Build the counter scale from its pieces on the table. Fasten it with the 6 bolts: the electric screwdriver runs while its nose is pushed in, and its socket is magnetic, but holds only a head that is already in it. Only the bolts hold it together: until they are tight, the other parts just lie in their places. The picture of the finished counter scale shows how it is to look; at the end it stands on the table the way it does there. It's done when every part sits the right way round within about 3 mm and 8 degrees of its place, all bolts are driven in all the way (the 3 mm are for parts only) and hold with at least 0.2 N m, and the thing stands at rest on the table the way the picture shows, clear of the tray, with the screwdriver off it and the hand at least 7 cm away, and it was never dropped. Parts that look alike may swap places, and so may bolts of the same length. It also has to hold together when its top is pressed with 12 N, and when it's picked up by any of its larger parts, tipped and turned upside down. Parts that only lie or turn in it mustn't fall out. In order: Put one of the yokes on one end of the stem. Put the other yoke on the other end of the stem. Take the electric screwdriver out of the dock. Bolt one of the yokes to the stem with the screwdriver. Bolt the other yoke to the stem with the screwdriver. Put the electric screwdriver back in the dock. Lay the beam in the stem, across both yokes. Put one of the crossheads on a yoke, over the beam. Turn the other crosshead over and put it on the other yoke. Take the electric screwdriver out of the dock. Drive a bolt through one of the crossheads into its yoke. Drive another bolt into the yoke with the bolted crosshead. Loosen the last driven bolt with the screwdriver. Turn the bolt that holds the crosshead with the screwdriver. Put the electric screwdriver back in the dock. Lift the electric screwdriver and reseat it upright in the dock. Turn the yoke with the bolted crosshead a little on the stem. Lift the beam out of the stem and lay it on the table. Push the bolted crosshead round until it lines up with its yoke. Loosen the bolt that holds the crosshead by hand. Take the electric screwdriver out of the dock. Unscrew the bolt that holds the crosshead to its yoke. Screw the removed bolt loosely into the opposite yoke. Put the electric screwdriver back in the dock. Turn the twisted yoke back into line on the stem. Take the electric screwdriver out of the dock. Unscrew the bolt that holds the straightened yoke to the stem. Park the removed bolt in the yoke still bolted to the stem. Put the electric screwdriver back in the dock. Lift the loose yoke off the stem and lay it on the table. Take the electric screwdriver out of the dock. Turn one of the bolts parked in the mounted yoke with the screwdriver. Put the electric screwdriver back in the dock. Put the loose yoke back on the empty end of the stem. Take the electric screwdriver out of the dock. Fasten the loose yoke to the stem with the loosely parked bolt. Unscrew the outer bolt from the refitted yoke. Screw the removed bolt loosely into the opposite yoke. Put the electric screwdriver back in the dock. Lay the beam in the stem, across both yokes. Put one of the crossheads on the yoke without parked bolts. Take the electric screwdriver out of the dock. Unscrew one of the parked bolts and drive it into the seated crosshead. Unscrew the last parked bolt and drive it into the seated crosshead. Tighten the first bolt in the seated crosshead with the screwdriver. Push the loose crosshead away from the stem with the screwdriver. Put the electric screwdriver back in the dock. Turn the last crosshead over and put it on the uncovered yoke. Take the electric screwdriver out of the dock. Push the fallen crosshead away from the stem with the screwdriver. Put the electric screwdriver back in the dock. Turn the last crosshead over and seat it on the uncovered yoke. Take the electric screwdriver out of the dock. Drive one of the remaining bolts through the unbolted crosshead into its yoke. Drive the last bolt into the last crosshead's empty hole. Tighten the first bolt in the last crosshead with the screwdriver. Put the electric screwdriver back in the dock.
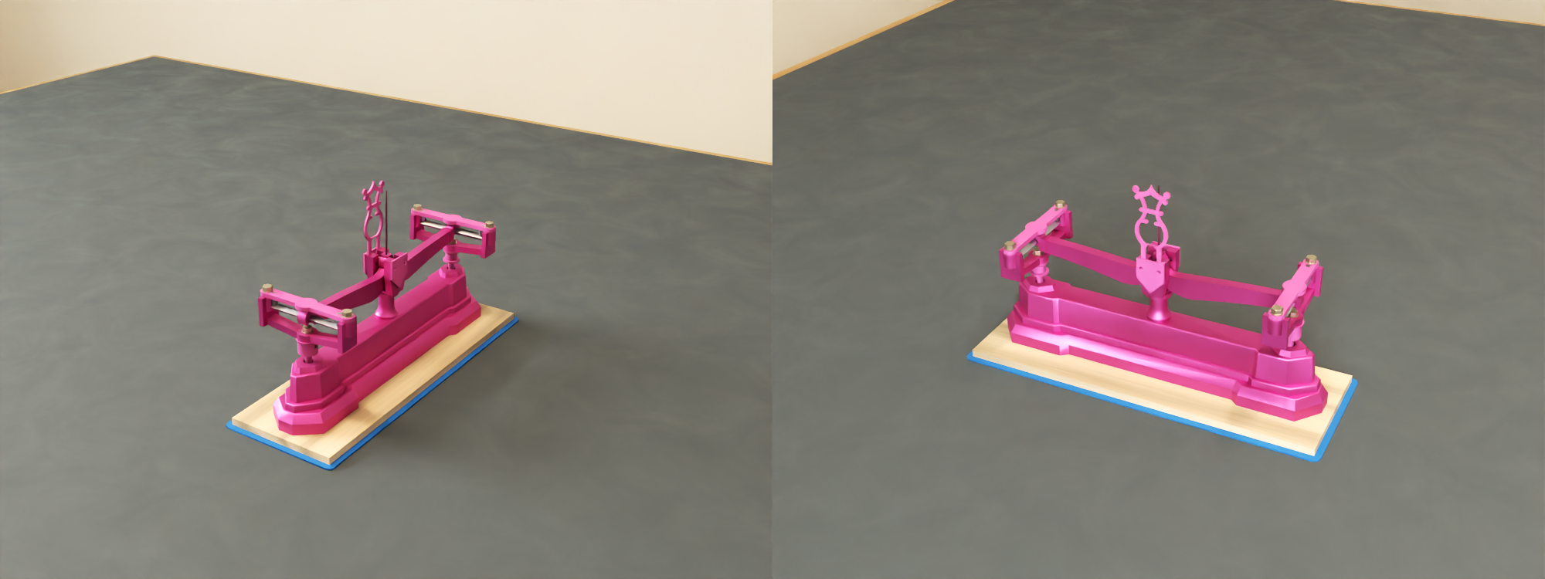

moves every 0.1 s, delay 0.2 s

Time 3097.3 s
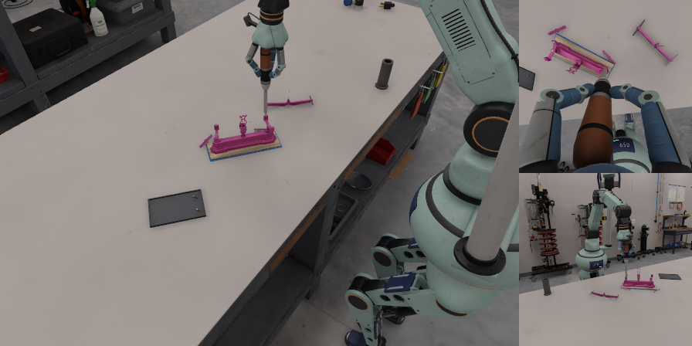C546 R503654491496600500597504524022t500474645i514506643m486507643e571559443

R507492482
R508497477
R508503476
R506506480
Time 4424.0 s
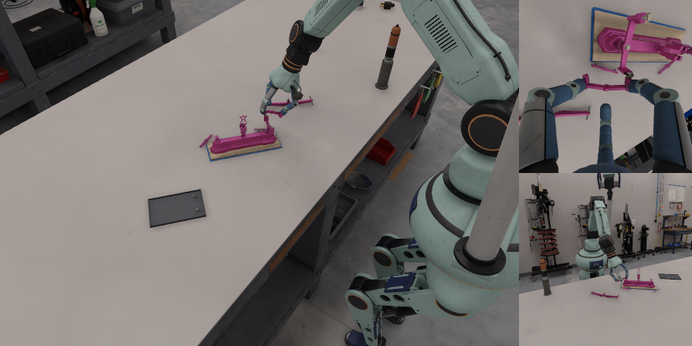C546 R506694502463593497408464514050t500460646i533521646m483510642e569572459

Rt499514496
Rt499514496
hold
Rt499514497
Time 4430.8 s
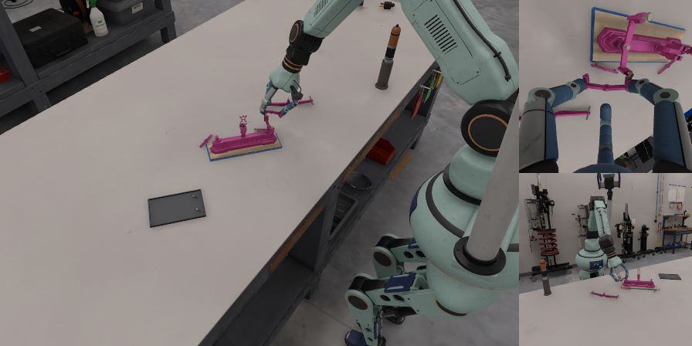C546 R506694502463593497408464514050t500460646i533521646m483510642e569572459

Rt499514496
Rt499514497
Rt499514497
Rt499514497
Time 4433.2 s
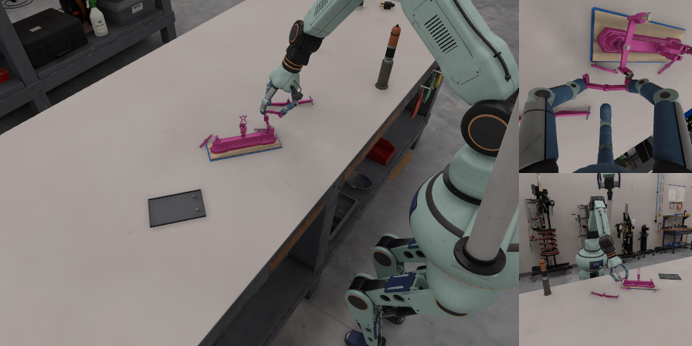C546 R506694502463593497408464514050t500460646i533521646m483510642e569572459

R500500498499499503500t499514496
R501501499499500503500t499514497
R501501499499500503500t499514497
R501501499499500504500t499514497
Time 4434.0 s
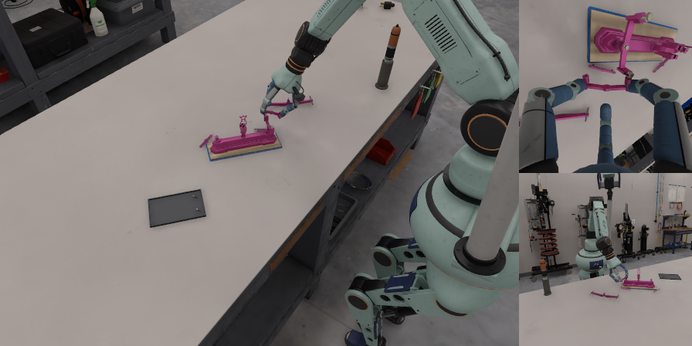C546 R506694502457590494411458515050t500460646i533521646m483510642e570573461

Rt499514496
Rt499514496
Rt499513497
Rt499513497
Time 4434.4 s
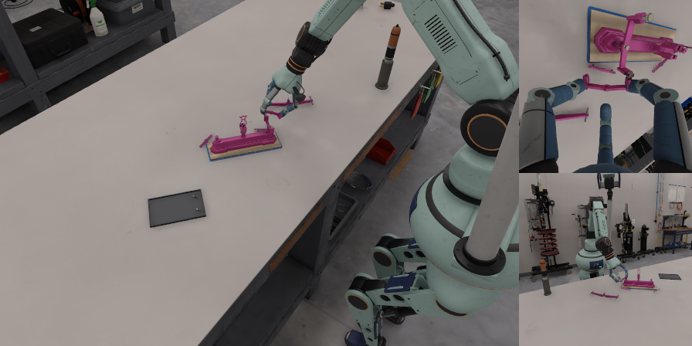C546 R506694502456590494411457515050t500461646i533521646m483510642e570573461

Rt499513497
Rt499513497
Rt499513497
Rt499513497
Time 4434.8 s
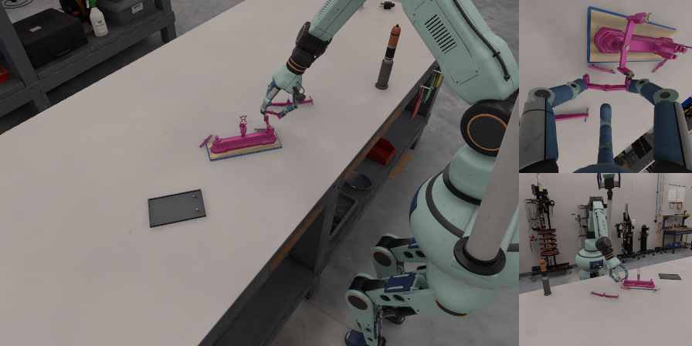C546 R506694502456590494411457515050t500461646i533521646m483510642e570573461

Rt499513497
Rt499514497
Rt499514497
Rt499514497
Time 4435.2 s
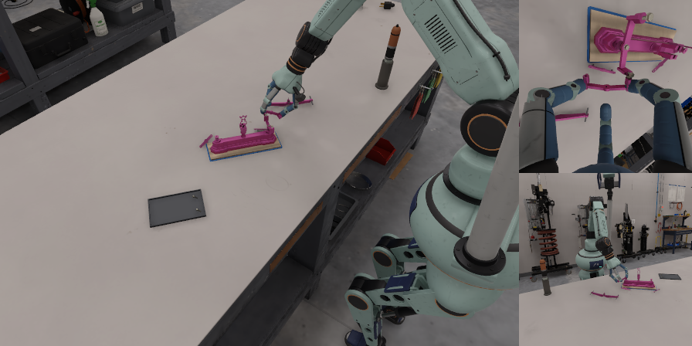C546 R506694502456590494411457515050t500461646i533521646m483510642e570573461

Rt499513497i491481495
R500500499t499513497
R500500499499499501500t499514496
R500501500499500503500t499513497
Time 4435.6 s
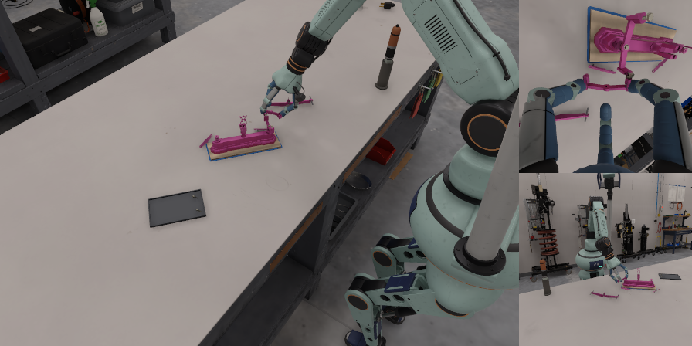C546 R506694502456590494411457515050t500461646i533521646m483510642e570573461

R500501500499500504500t499513497
R500501500499499504500t499514496
R500501500499499503500t499514497
R500501500499500503500t499514497
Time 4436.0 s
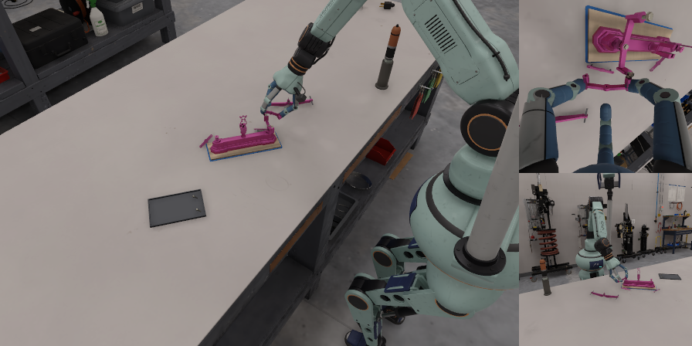C546 R506695502452587492413454515050t500460646i533521646m483510642e570573462

R501501499499500502500t499514497
Rt499514496
Rt499514496
Rt499514496
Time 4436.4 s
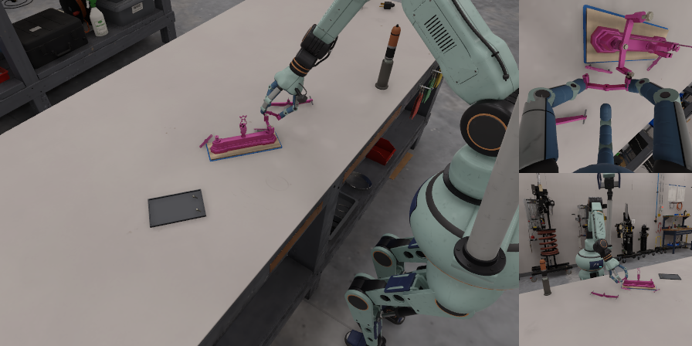C546 R506695502449586491414451516050t500460646i533521646m483510642e571574464

Rt499514497
Rt499513497
Rt499513497
Rt499514496
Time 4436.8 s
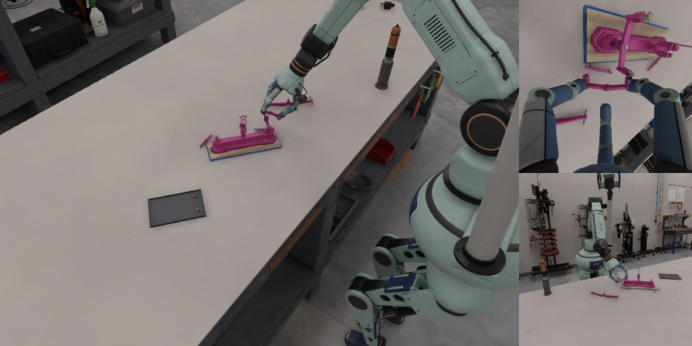C546 R506695502449586491414451516050t500460646i534521646m483510642e571574464

Rt499514496
Rt499514497
Rt499513497
Rt499513497i490482495
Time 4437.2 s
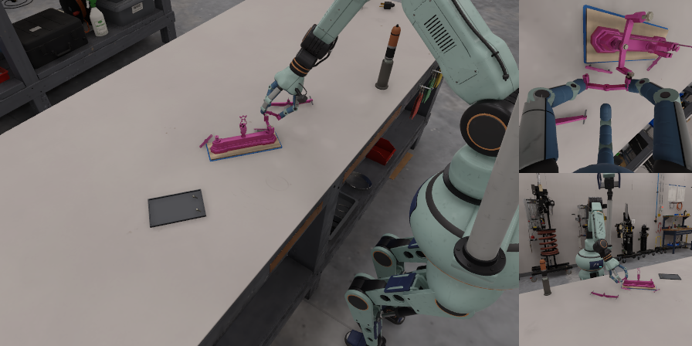C546 R506695502449586491414451516050t500461646i534521646m483510642e571574464

Rt499514497
Rt499514497
Rt499514496
R500500500t499514496
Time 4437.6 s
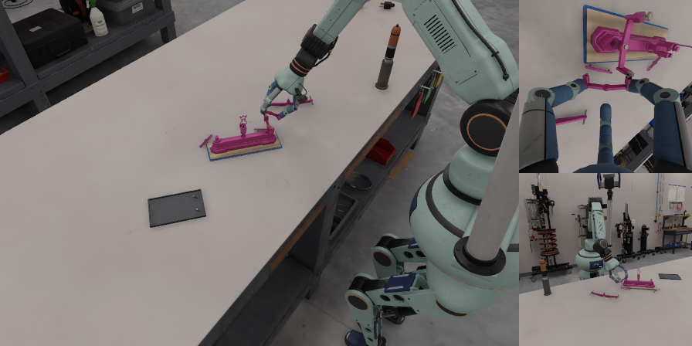C546 R506695502449586491414451516050t500460646i533521646m483510642e571574464

Rt499514496
Rt499513497
Rt499513497
R500500500t499513497
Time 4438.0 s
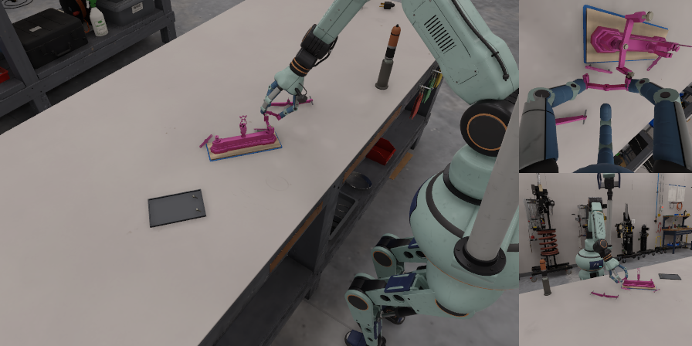C546 R506695502449586491414451516050t500461646i534521646m483510642e571574464

Rt499514497
Rt499514497
Rt499514496
Rt499514496
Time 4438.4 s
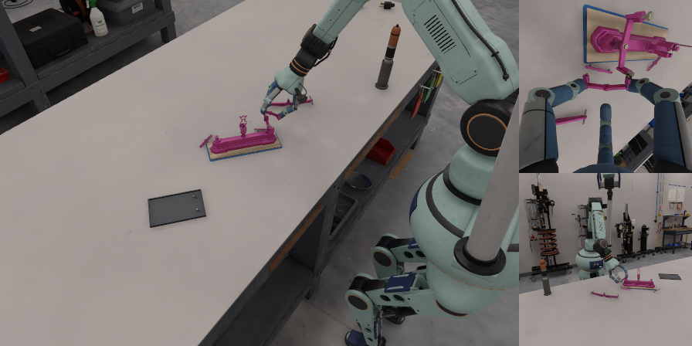C546 R505695502449586491414451516050t500460646i534520646m483510642e571574464

Rt499514496
Rt499513497
Rt499513497
Rt499513497
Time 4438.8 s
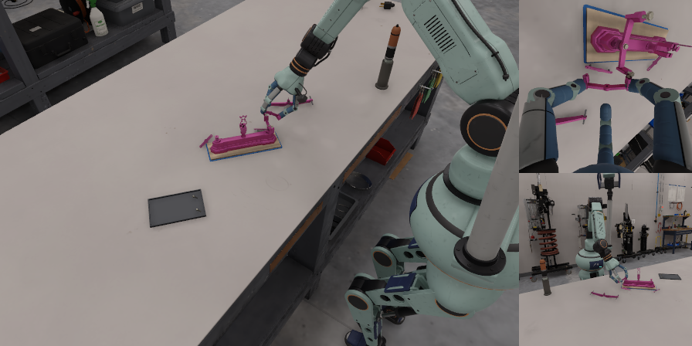C546 R505695502449586491414451516050t500461646i534521646m483510642e571574464

Rt499514497
R500500500t499514496
R499500501500499500500t499514496i489482495
R499500501500498500500t499514497
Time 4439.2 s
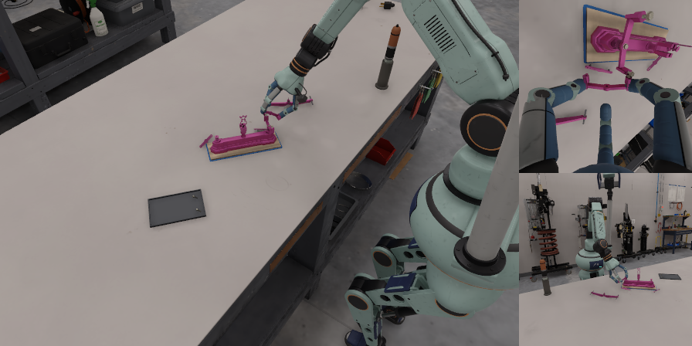C546 R505695502449586491414451516050t500461646i534520646m483510642e571574464

R499500501500497500500t499513497
R498499501500496500500t499513497
R498499501500497500500t499514496
R499500501500498500500t499514497
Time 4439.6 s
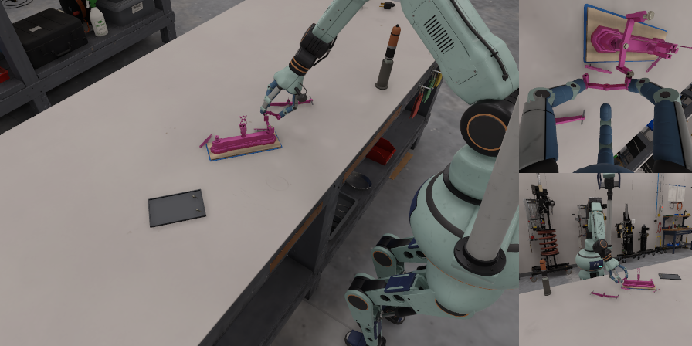C546 R505695502450586488414451512050t500460646i534520646m483510642e571575464

R500500501500498500500t499514497
Rt499514496i488484495
Rt499515496
Rt499515496
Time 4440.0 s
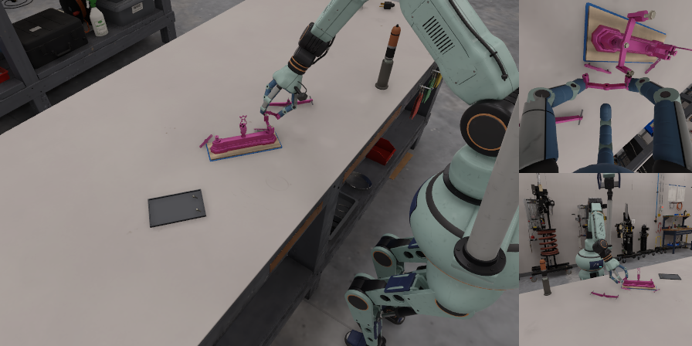C546 R504695502450586487414451510050t500460646i535520646m483510642e570576465

Ri487483495
hold
hold
Rt499514497
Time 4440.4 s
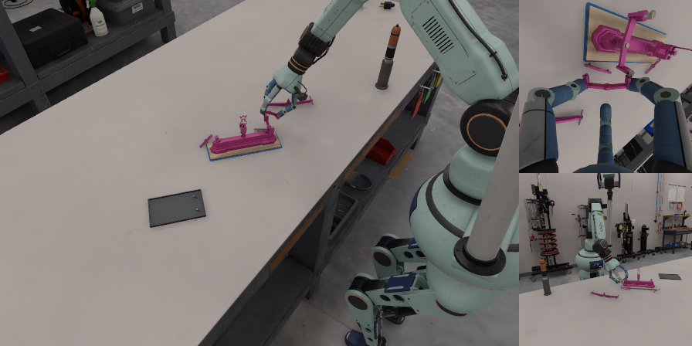C546 R505695502450585487414451510050t500461646i535520647m483510642e570576465

Rt499514497i486484495
Rt499514497
Rt499513496i485484494
Rt499513496
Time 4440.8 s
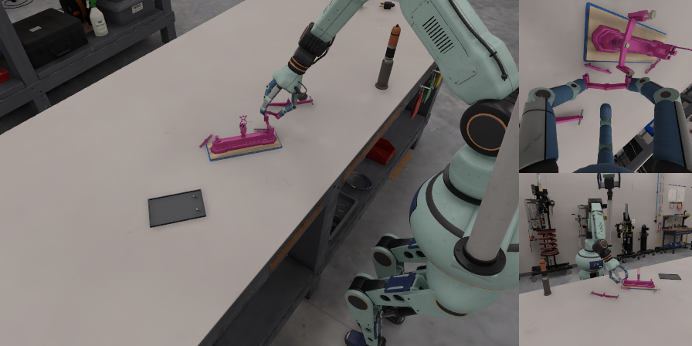C546 R505695502450585487414451510050t500461646i535520647m483510642e570576465

Rt499513497
Rt499513497
Rt499513497
Rt499513497
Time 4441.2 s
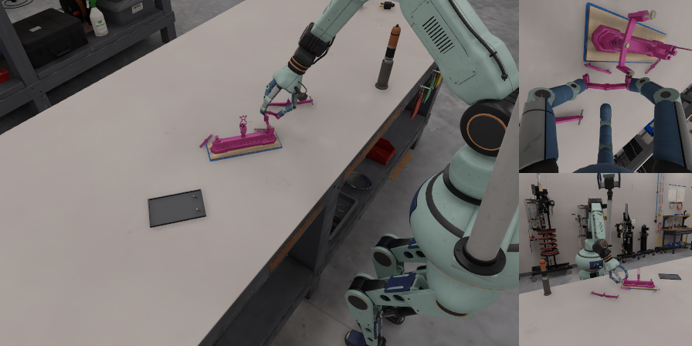C546 R505695502450585487414451510050t500461646i535520646m483510642e570576465

Rt499513497i485484494
Rt499513497
Rt499513497
Rt499513497
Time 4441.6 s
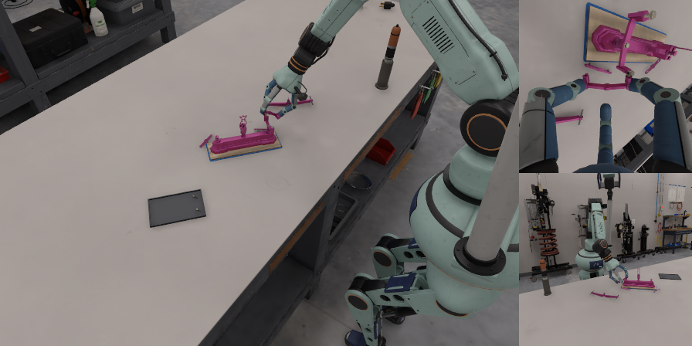C546 R505695502450585487414451510050t500461646i535520646m483510642e570576465

Rt499513497i484484494
Rt499513497
hold
hold
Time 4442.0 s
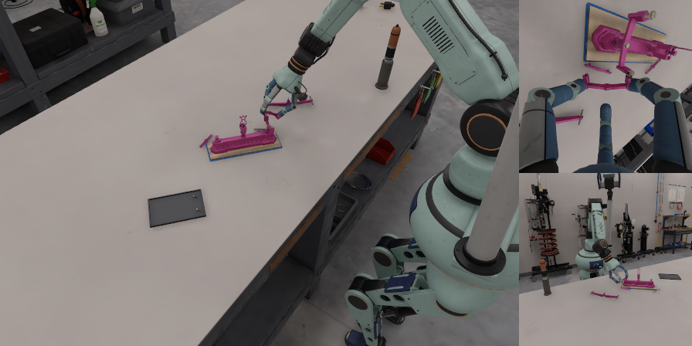C546 R505695502450586487414451510050t500461646i535520646m483510642e570576465

Ri484485494
hold
hold
hold
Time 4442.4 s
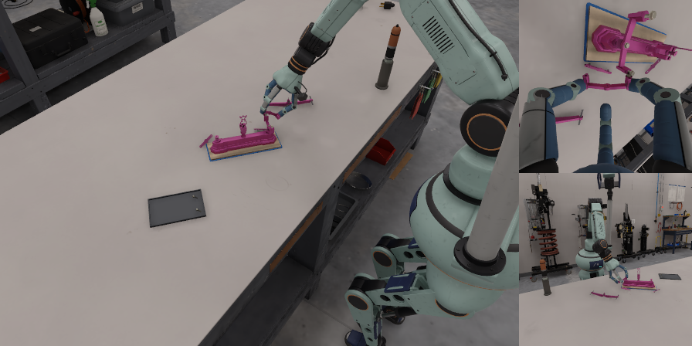C546 R505695502450586487414451510050t500461646i534521646m483510642e570576465

hold
hold
hold
hold
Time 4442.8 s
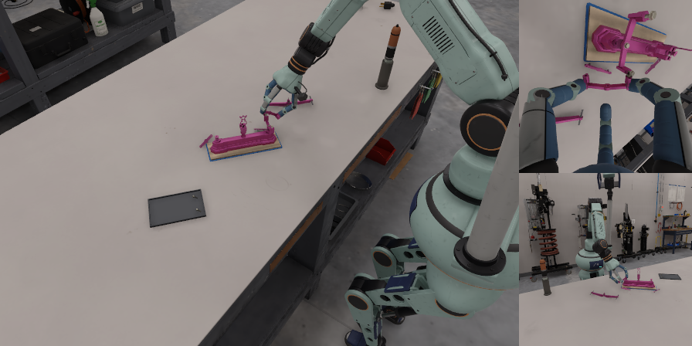C546 R505695502450586487414451510050t500461646i534521646m483510642e570576465

hold
hold
hold
Ri484485494
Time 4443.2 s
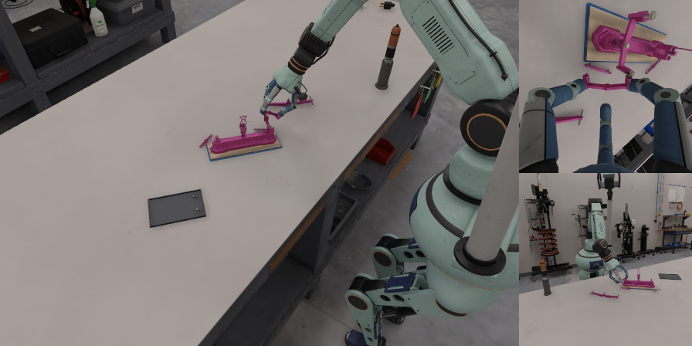C546 R505695502450586487414451510050t500461646i534521646m483510642e570576465

hold
hold
hold
hold
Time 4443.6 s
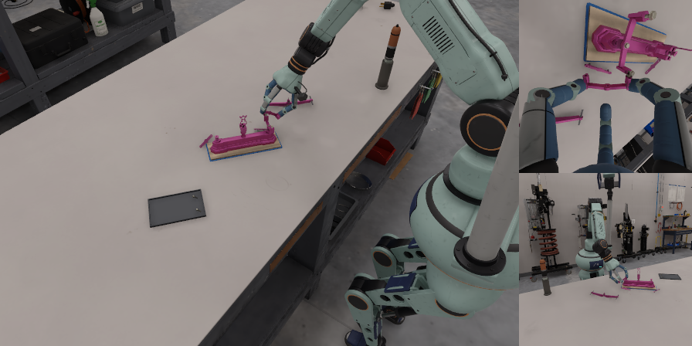C546 R505695502450586487414451510050t500461646i534521646m483510642e570576465

hold
hold
Ri483486494
Rt500512497
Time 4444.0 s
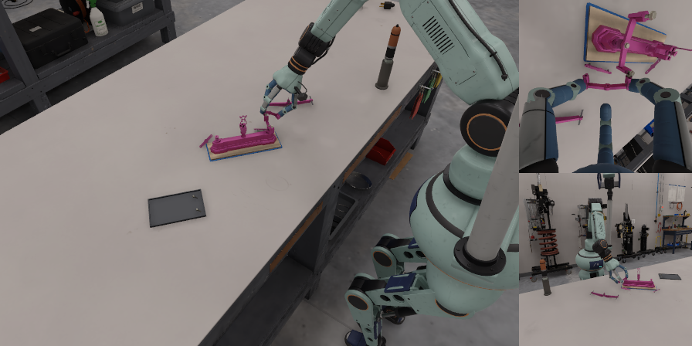C546 R505695502450586487414451510050t500461646i534521646m483510642e570576465

hold
hold
hold
hold
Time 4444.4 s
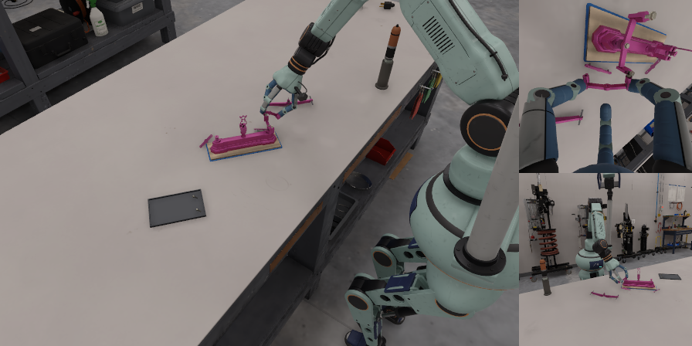C546 R505695502450586487414451510050t500461646i534521646m483510642e570576465

hold
hold
hold
hold
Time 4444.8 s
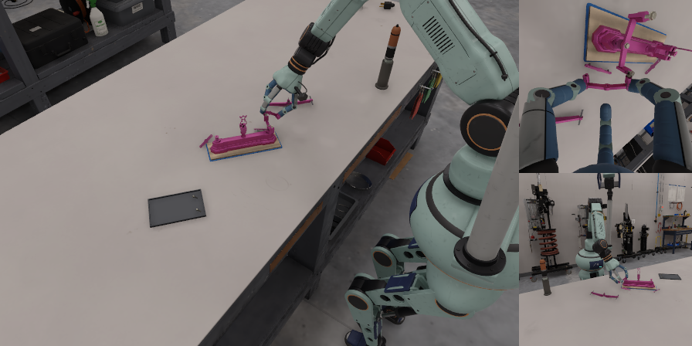C546 R505695502450586487414451510050t500461646i534521646m483510642e570576465

hold
hold
hold
hold
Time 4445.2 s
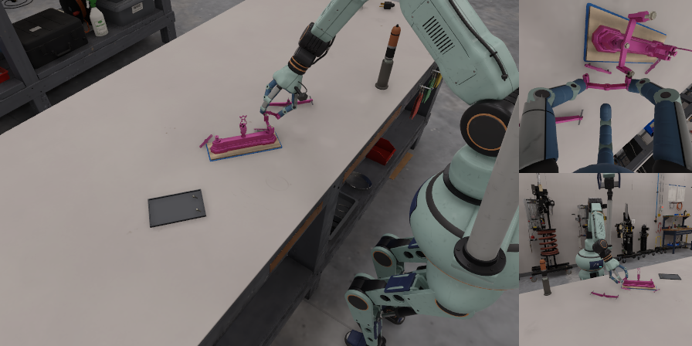C546 R505695502450586487414451510050t500461646i534521646m483510642e570576465

hold
hold
hold
hold
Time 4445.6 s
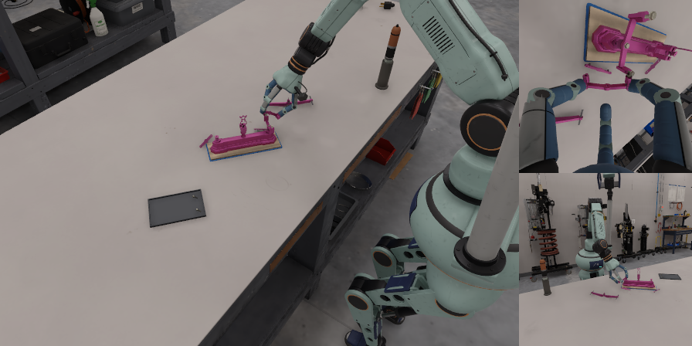C546 R505695502450586487414451510050t500461646i534521646m483510642e570576465

hold
hold
hold
hold
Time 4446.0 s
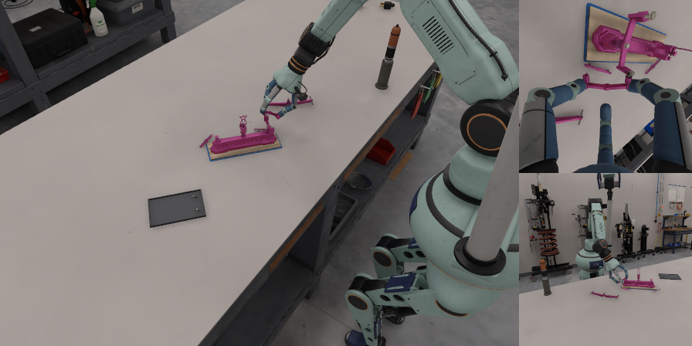C546 R505695502450586487414451510050t500461646i534521646m483510642e570576465

hold
hold
hold
hold
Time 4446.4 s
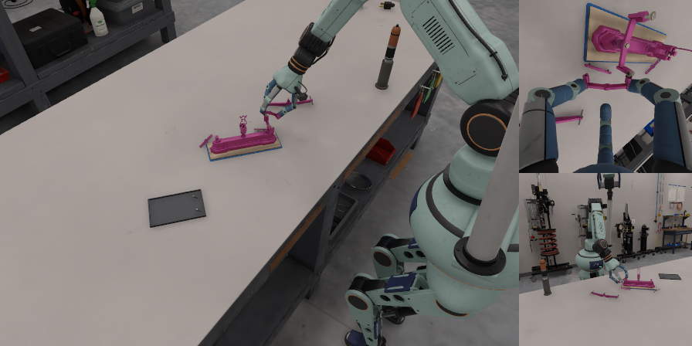C546 R505695502450586487414451510050t500461646i534521646m483510642e570576465

hold
hold
hold
hold
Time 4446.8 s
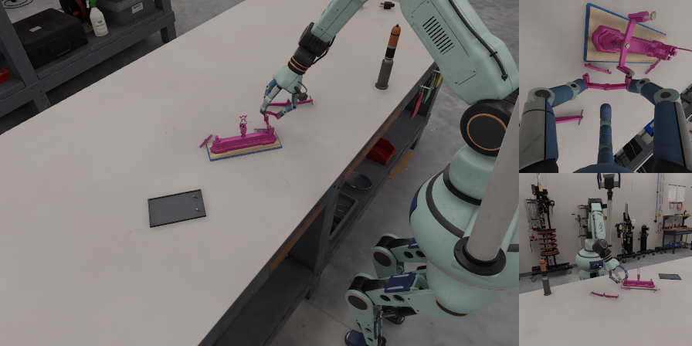C546 R505695502450586487414451510050t500461646i534521646m483510642e570576465

hold
hold
hold
hold
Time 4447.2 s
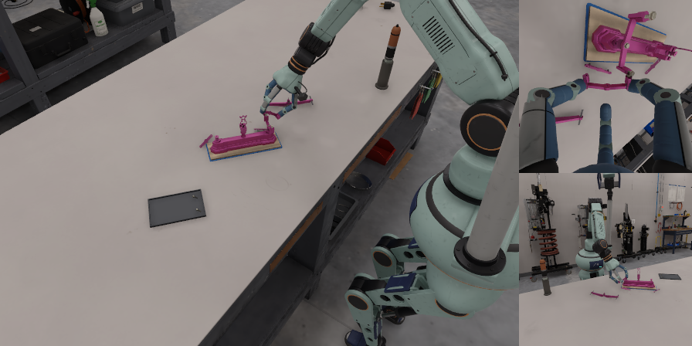C546 R505695502450586487414451510050t500461646i534521646m483510642e570576465

hold
hold
hold
hold
